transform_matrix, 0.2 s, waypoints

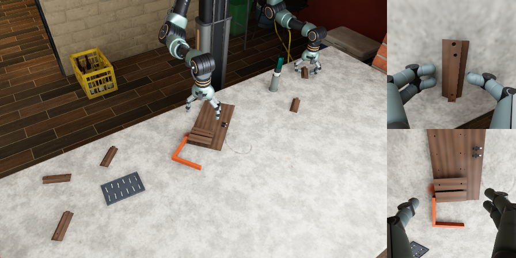R 491 -471 142, 0 3 -100, 76 65 2, 111, tips 0 -65 145, 12 63 147, -12 63 147. L 393 292 4, 0 0 -100, -70 -71 0, 46, tips 0 32 130, 12 -31 131, -12 -31 131. Base. Camera 1258 -1000 964, -60 38 -70, 53 85 0
right matrix: -0.654 0.757 0.000 0.491 0.756 0.653 0.035 -0.471 0.027 0.022 -0.999 0.142; gripper: 0.111; thumb: 0.000 -0.065 0.145; index: 0.012 0.063 0.147; middle: -0.012 0.063 0.147
left matrix: 0.714 -0.700 -0.002 0.393 -0.700 -0.714 0.005 0.292 -0.005 -0.002 -1.000 0.004; gripper: 0.046; thumb: 0.000 0.032 0.130; index: 0.012 -0.031 0.131; middle: -0.012 -0.031 0.131
base: 0.000 0.000 0.000

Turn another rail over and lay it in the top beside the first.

right matrix: -0.654 0.757 -0.001 0.491 0.756 0.653 0.035 -0.471 0.027 0.022 -0.999 0.141; gripper: 0.112; index: 0.012 0.064 0.147; middle: -0.012 0.064 0.147
left matrix: 0.714 -0.700 0.000 0.394 -0.700 -0.714 0.005 0.292 -0.003 -0.004 -1.000 0.001; index: 0.012 -0.031 0.130
